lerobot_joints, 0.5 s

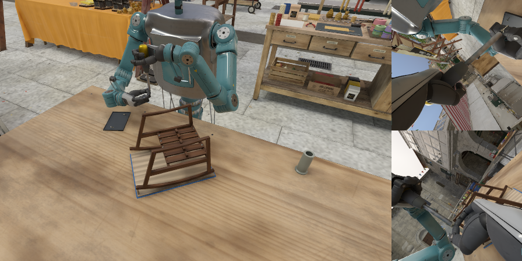R joints 41 13 -36 86 125 -56 13, 451 60 202, -63 73 26, 76 65 3, 0, tips 18 41 106, 19 53 108, 6 44 65. L joints 52 21 -18 126 78 -60 -99, 508 22 360, 81 -58 -3, 58 82 -1, 0, tips 35 -63 103, 20 -36 69, 5 -35 68. Torso joints 216. Base. Camera 1086 590 678, -68 -34 -65, -46 89 1
{"right_j1.pos": 40.6, "right_j2.pos": 13.4, "right_j3.pos": -36.5, "right_j4.pos": 85.8, "right_j5.pos": 125.3, "right_j6.pos": -56.5, "right_j7.pos": 13.4, "right_grip.pos": 0, "right_thumb_x.pos": 17.8, "right_thumb_y.pos": 40.5, "right_thumb_z.pos": 106.0, "right_index_x.pos": 19.0, "right_index_y.pos": 53.0, "right_index_z.pos": 107.6, "right_middle_x.pos": 6.3, "right_middle_y.pos": 44.0, "right_middle_z.pos": 65.2, "left_j1.pos": 52.0, "left_j2.pos": 20.9, "left_j3.pos": -18.1, "left_j4.pos": 125.6, "left_j5.pos": 78.3, "left_j6.pos": -60.0, "left_j7.pos": -98.7, "left_grip.pos": 0, "left_thumb_x.pos": 35.3, "left_thumb_y.pos": -62.9, "left_thumb_z.pos": 103.0, "left_index_x.pos": 19.7, "left_index_y.pos": -36.0, "left_index_z.pos": 69.5, "left_middle_x.pos": 5.4, "left_middle_y.pos": -35.5, "left_middle_z.pos": 68.5, "t1.pos": 216.5, "forward.pos": 0.0, "left.pos": 0.0, "turn_left.pos": 0.0}

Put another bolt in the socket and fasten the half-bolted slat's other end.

{"right_j1.pos": 40.8, "right_j2.pos": 14.6, "right_j3.pos": -36.6, "right_j4.pos": 87.8, "right_j5.pos": 124.0, "right_j6.pos": -54.9, "right_j7.pos": 14.9, "right_grip.pos": 0, "right_thumb_x.pos": 18.0, "right_thumb_y.pos": 42.3, "right_thumb_z.pos": 105.1, "right_index_x.pos": 19.0, "right_index_y.pos": 50.4, "right_index_z.pos": 106.3, "right_middle_x.pos": 6.3, "right_middle_y.pos": 44.0, "right_middle_z.pos": 65.2, "left_j1.pos": 52.3, "left_j2.pos": 20.9, "left_j3.pos": -18.2, "left_j4.pos": 125.6, "left_j5.pos": 78.2, "left_j6.pos": -60.2, "left_j7.pos": -98.3, "left_grip.pos": 0, "left_thumb_x.pos": 34.4, "left_thumb_y.pos": -64.5, "left_thumb_z.pos": 102.5, "left_index_x.pos": 21.6, "left_index_y.pos": -46.0, "left_index_z.pos": 55.5, "left_middle_x.pos": 5.5, "left_middle_y.pos": -47.4, "left_middle_z.pos": 59.3, "t1.pos": 216.5, "forward.pos": 0.0, "left.pos": 0.0, "turn_left.pos": 0.0}
